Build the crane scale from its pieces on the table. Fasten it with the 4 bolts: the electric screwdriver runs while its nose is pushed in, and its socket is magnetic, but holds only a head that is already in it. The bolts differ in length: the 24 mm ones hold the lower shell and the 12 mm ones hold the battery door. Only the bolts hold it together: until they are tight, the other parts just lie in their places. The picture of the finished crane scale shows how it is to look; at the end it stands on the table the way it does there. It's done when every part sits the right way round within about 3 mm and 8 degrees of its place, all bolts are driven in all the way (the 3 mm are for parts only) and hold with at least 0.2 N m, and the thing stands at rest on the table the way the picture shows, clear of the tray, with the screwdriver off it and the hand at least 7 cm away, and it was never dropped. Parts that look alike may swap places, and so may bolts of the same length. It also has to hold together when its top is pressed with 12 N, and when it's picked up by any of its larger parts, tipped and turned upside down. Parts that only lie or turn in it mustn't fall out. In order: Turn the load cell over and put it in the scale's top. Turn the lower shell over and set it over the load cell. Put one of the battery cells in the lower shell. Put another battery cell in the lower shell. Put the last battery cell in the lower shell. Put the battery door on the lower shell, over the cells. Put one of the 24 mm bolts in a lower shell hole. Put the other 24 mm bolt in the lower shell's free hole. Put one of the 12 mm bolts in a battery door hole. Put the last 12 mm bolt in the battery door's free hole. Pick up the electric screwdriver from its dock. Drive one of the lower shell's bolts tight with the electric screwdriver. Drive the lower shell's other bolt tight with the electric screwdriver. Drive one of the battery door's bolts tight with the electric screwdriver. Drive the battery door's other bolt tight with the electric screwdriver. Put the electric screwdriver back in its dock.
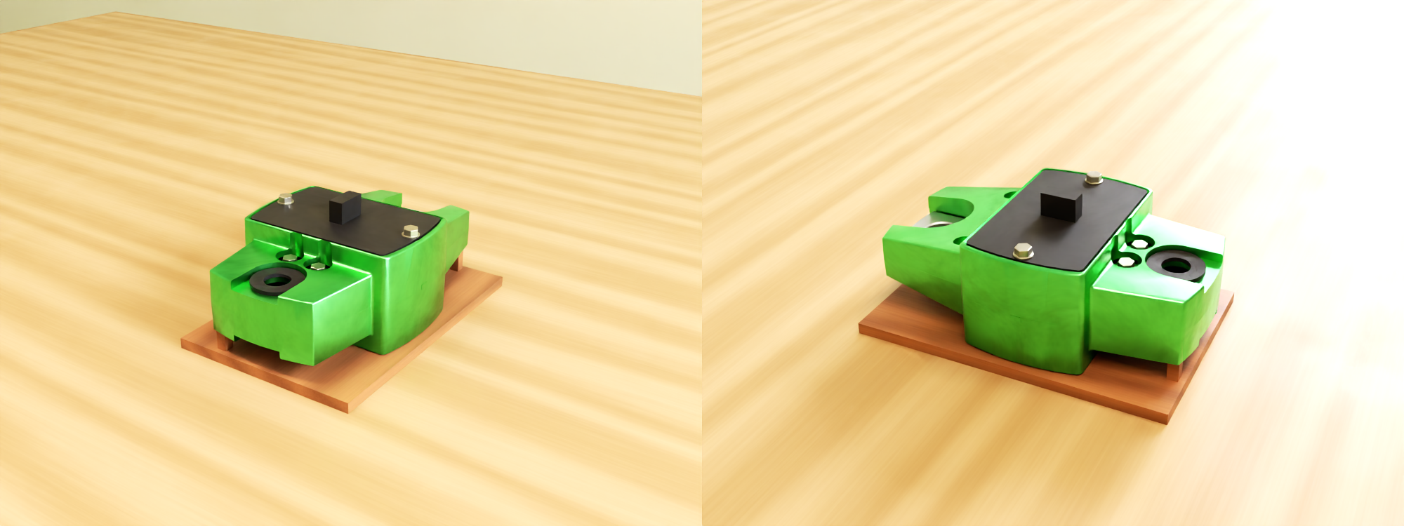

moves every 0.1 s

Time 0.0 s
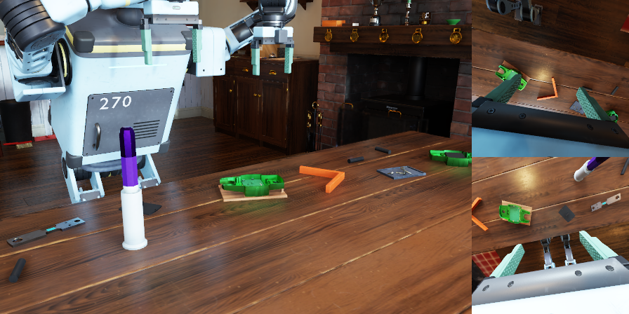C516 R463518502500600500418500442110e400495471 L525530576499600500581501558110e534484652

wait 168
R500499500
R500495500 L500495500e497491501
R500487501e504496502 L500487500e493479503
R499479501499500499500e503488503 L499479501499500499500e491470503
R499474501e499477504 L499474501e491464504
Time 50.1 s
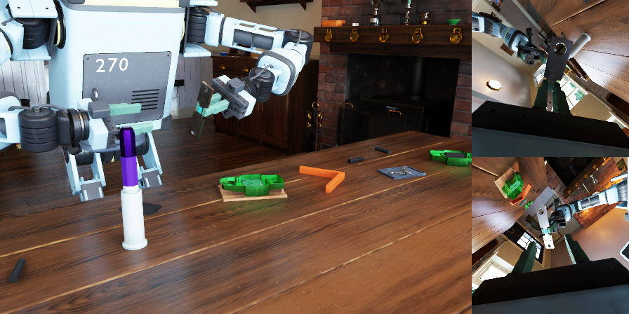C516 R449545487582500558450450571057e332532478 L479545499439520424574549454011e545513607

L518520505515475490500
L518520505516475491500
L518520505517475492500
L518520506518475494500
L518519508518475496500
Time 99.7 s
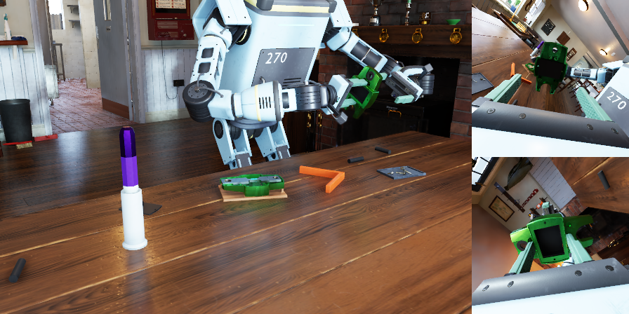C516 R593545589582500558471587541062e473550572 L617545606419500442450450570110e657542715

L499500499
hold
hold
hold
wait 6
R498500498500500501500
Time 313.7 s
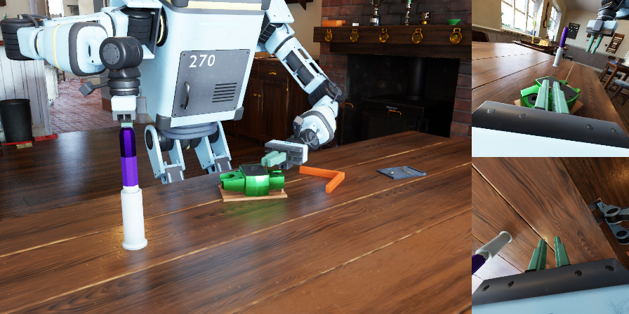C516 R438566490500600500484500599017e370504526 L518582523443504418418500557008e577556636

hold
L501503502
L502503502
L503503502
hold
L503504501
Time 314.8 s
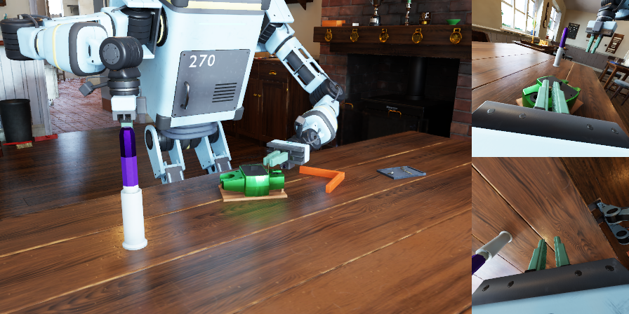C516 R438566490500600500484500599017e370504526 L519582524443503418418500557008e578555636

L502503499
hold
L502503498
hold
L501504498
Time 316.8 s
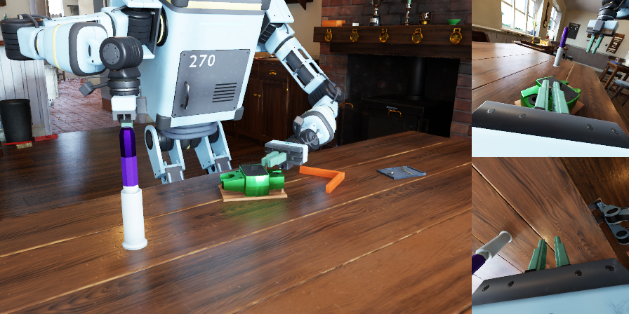C516 R438566490500600500484500599017e370504526 L518582522443504418418500557008e577556635

L500503502
L501503503
hold
hold
L501503501
L502503502
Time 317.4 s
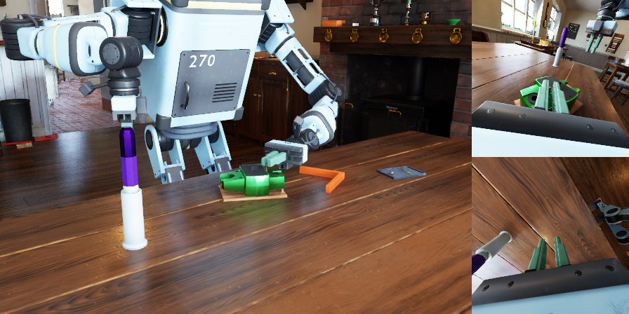C516 R438566490500600500484500599017e370504526 L518582523443504418418500557008e577556636

L503503502
L503503502
hold
L502503501
L503503500
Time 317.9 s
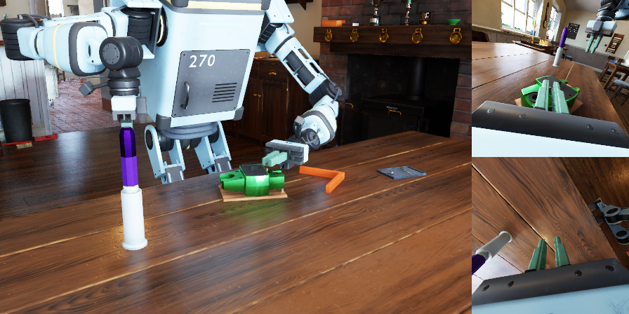C516 R437566490500600500484500599017e370504526 L518582524443504418418499557008e578556636

hold
L503503500
L503503500
L503503499
hold
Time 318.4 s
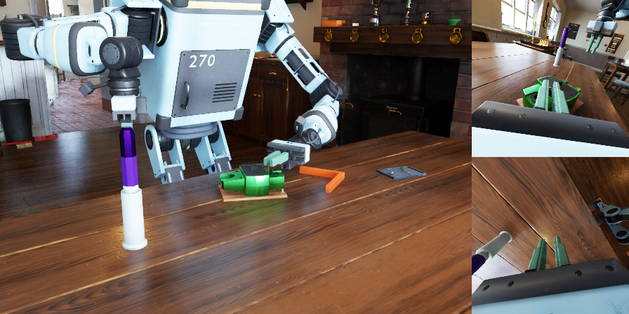C516 R438566490500600500484500599017e370504526 L519582524443504418418499557008e578555636

L502504498
L501503498
L500503498
L499503499
L499503499
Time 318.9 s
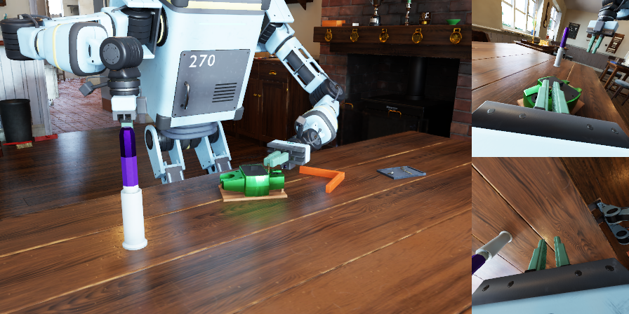C516 R438566490500600500484500599017e370504526 L519582523443504418418500557008e578555635

L498503499
L498503499
L498504500
L498503502
hold
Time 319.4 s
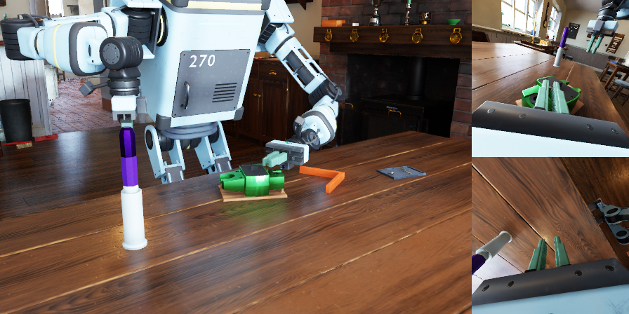C516 R438566490500600500484500599017e370504526 L518582523443504418418500557008e577556635

L500503502501501500500
L501503501501502500500
L502503500501501499500
L502503500501498499500
L503503500501496499500
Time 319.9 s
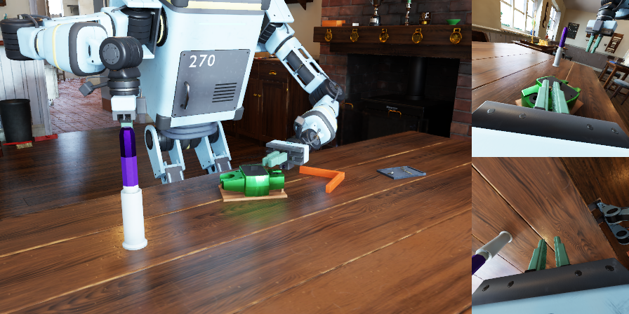C516 R437566490500600500484500599017e370504526 L518582523443504418418500557008e578555635

hold
L502503500501501500500
L502503500501503500500
hold
L502504500501499499500
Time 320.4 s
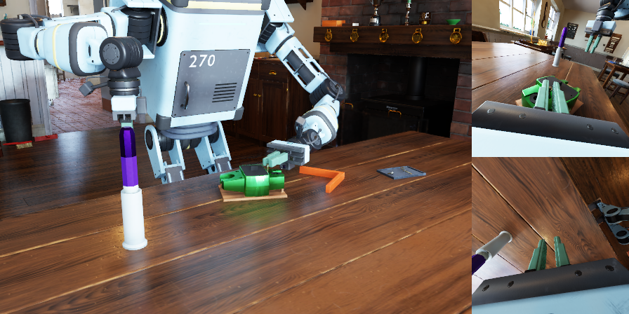C516 R438566490500600500484500599017e370504526 L518583523442503419419500558008e578555635

L502503499501496499500
hold
L501503500501500500500
L500503500501503500500
L500503500501503499500
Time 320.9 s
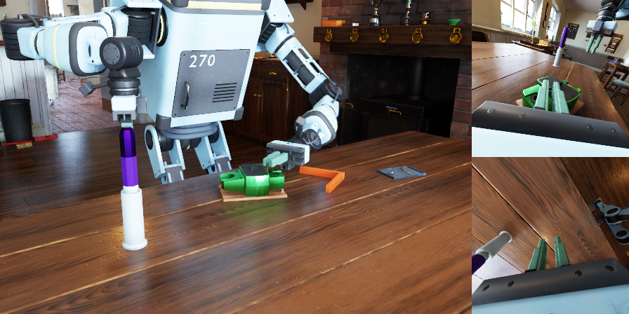C516 R438566490500600500484500599017e370504526 L519583523442504418418500558008e578555635

L500503500501500499500
L500503499501497500500
L499503500501496500500
L499503501501499500500
L499503501501503500500
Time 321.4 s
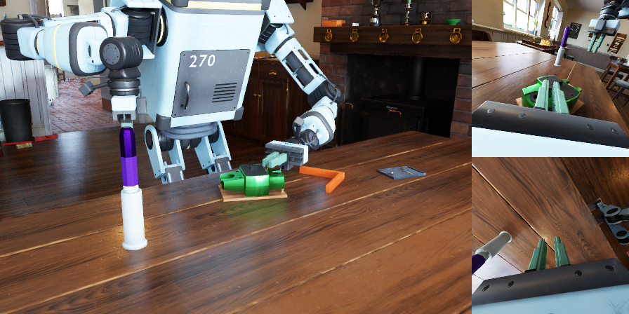C516 R438566490500600500484500599017e370504526 L518583523444504417417499556008e577557636

L499500500500504500500
L499500500
L499502500
L499502500
L499502500501500499500
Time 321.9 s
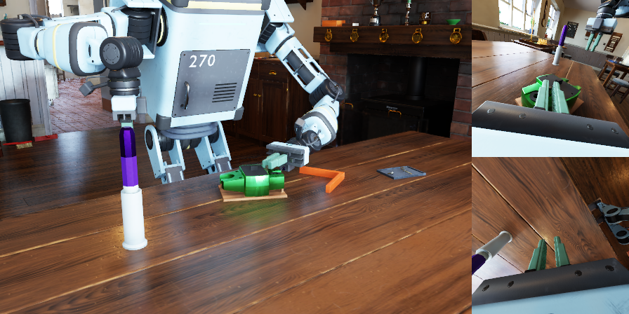C516 R438566490500600500484500599017e370504526 L518584523442504419419500558008e578555635

L499502500
L499503500
L500504500
hold
hold
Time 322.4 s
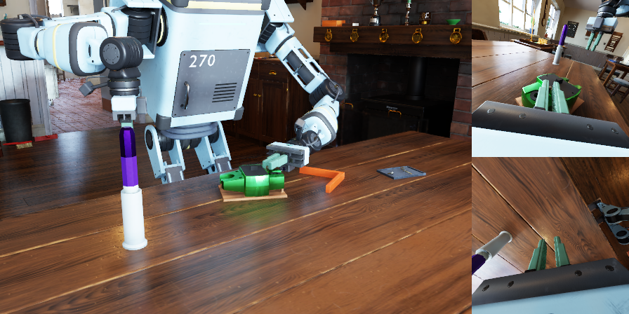C516 R438566490500600500484500599017e370504526 L518584523442505419419500558008e578555635

hold
L500502500
L500503500501500500500
L500500500500500500500
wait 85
L500500500500500500514
L500500500500500500508
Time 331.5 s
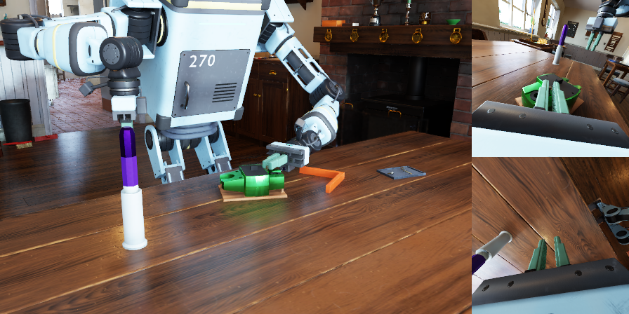C516 R438566490500600500484500599017e370504526 L519584523442505419419500558013e578555635

hold
hold
L499499500
L501493502501500499500
L502487504504500497500
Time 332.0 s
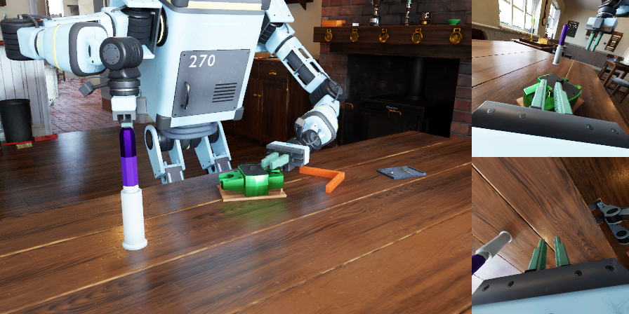C516 R438566490500600500484500599017e370504526 L518583523442505419419500558016e579554635

L505487506510500493500
L506490509516501489500
L507492510520500486500
L508494511520500486500
L508496511518500488500e518438474
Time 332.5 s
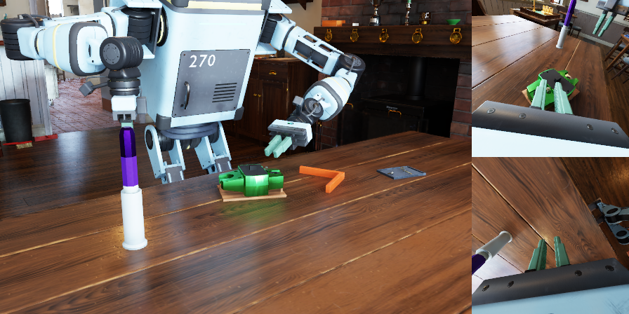C516 R438566490500600500484500599017e370504526 L521577528446539425419500558016e594530628

L507497509515500490500
L504498506511501492500
L503498503506501495500
L501500502503500498500
hold
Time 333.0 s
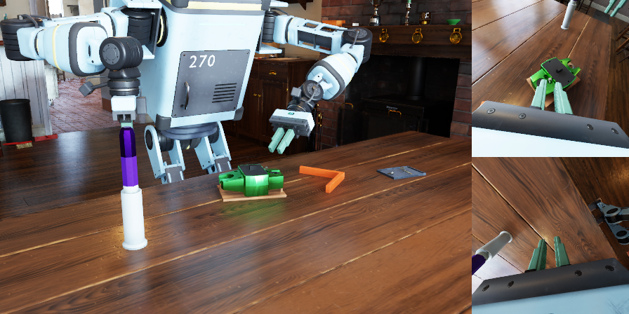C516 R438566490500600500484500599017e370504526 L524577531452557434419500558016e596512620

hold
hold
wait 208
L500501499500500500484
L500506492
L499513486
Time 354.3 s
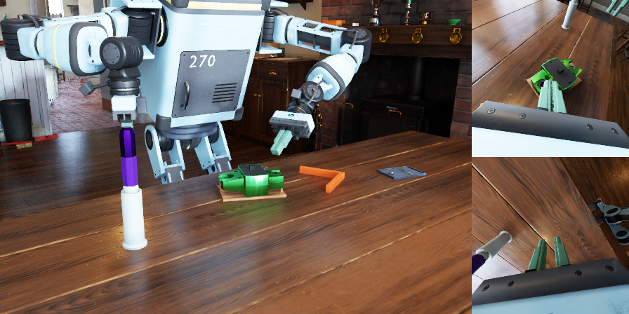C516 R438566490500600500484500599017e370504526 L524578529452557434419500558000e595512619

L498515483
L498514483
L497512486
L496510489
L496507491
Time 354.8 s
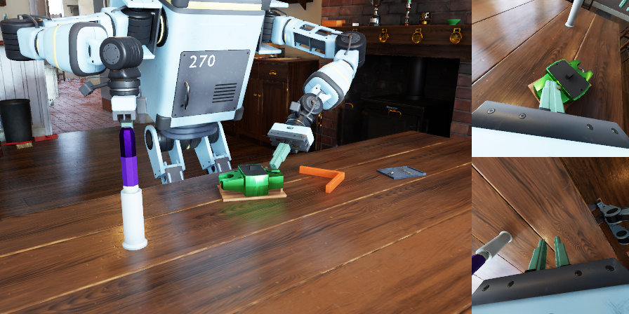C516 R438566490500600500484500599017e370504526 L522585521452557434419499558000e589515612

L495505493
L496504497
L497502500
L498500502
L498500502
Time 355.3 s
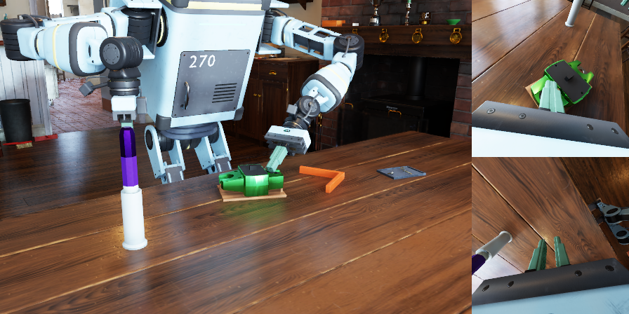C516 R438566490500600500484500599017e370504526 L520586520452557434419500558000e587517610

L498500501
L498500501
L500499499
L504498498
L507495503
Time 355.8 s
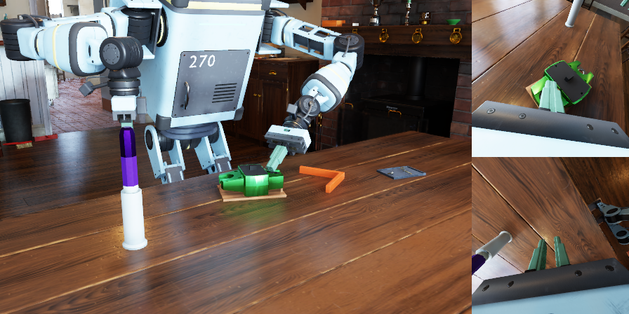C516 R438566490500600500484500599017e370504526 L520586520452557434419500558000e588517610

L508492509
L506487515
L505484519
L503485518e513496518
L502487515
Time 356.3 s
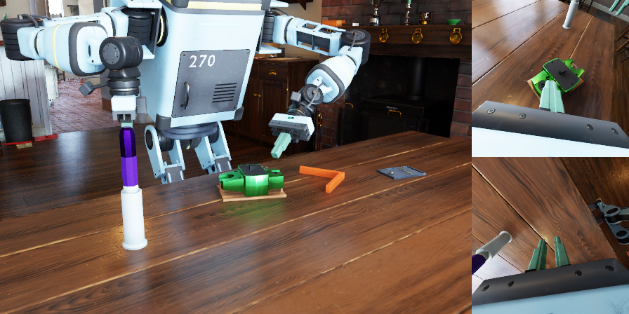C516 R438566490500600500484500599017e370504526 L523578529452557433419500558000e594513617

L501492511
L500495506
hold
L500499500
hold
hold
